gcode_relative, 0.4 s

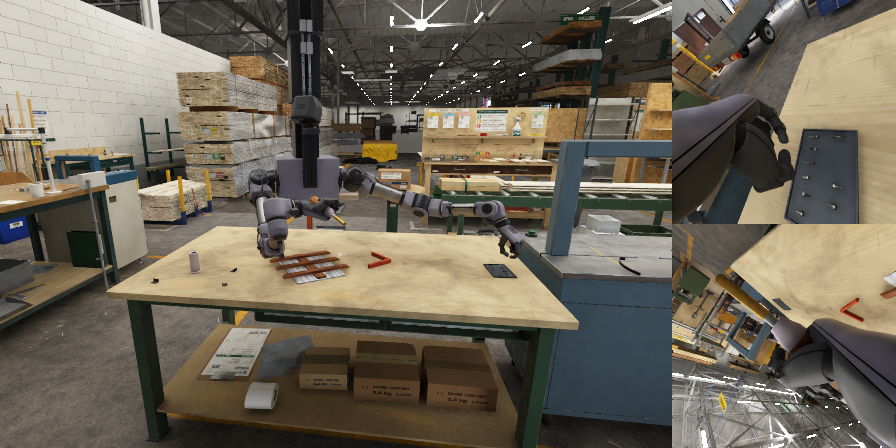R 539 25 1148, -2 80 60, -18 59 -79, 0, tips 35 63 104, 21 37 69, 5 36 69, -11 31 65, -25 29 62. L 456 803 829, 0 0 -100, -93 -36 0, 1, tips 16 -35 108, 22 -58 110, 5 -44 74, -11 -40 66, -27 -38 59. Base. Camera 1745 -279 1384, -94 23 -26, 24 97 0

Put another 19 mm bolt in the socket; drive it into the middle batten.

T2 G91 G1 X0.0 Y0.0 Z0.0 A0.0 B0.0 C0.0 S0.7
